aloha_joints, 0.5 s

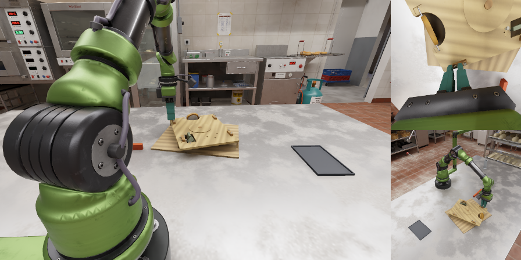R joints 17 43 18 81 -33 67 -106, 502 -45 60, 1 0 -100, -100 -4 -1, 11. Camera -174 -122 314, 90 -2 -43, -3 -100 -1
[0.290, 0.759, 0.309, 1.421, -0.577, 1.167, -1.855, 0.12]

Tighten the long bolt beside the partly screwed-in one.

[0.373, 0.768, 0.427, 1.445, -0.671, 1.169, -2.395, 0.13]
